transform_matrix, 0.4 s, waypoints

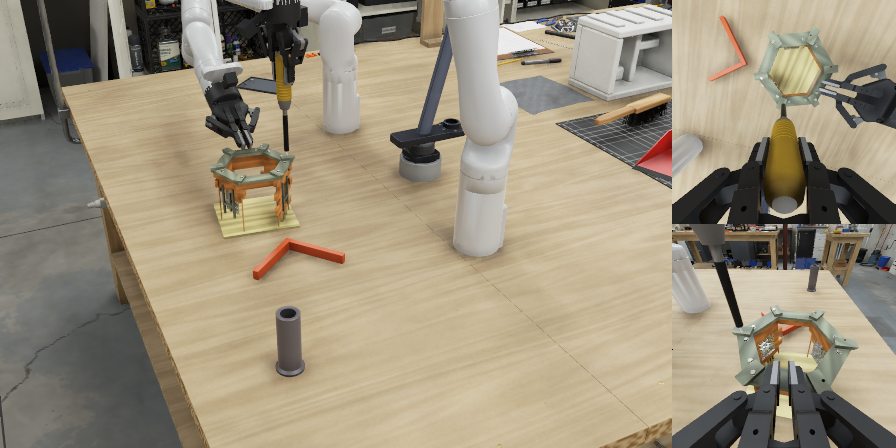R 422 -49 152, -3 91 -42, 100 3 0, 8. L 356 39 323, 0 0 -100, 29 -96 0, 30. Camera 864 1395 827, -36 -78 -51, -91 42 0
right matrix: -0.014 0.999 -0.030 0.422 0.416 0.033 0.909 -0.049 0.909 0.001 -0.416 0.152; gripper: 0.008
left matrix: 0.958 0.286 0.000 0.356 0.286 -0.958 -0.003 0.039 -0.001 0.003 -1.000 0.323; gripper: 0.030

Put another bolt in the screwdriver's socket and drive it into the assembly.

right matrix: -0.014 0.999 -0.030 0.422 0.416 0.033 0.909 -0.048 0.909 0.000 -0.416 0.152; gripper: 0.009
left matrix: 0.958 0.286 0.003 0.355 0.286 -0.958 0.005 0.037 0.004 -0.004 -1.000 0.321; gripper: 0.000
